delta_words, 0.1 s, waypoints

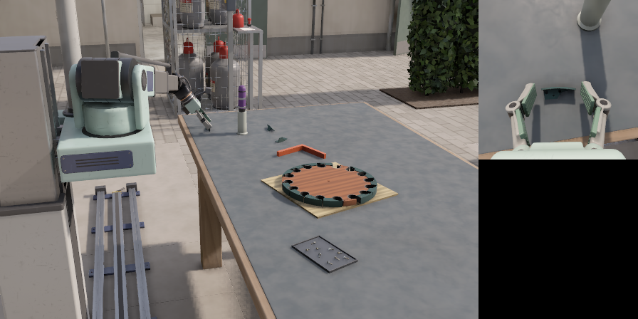R -139 700 2211, 59 81 5, 9 0 -100, 72. Base. Camera 728, 0 37 93, 100 1 0

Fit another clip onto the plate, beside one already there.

R down 8 near 1 tipaway 0 B500499500
